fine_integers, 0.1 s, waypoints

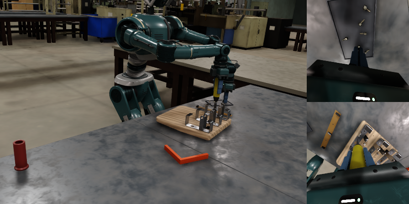R 512 -91 934, 1 1 -100, 71 -70 1, 33. L 460 250 776, 0 0 -100, -48 88 0, 3. Base. Camera 979 -1503 1353, -48 81 -33, 85 53 5
51245,-9066,93435,-28971,-12137,-235,3301,45986,25048,77606,7710,-30447,-31,273,0,0,0

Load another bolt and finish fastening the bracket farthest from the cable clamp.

51209,-9144,93635,-28978,-12181,-241,10,46143,24663,78566,7701,-30447,-37,45,-6,33,4
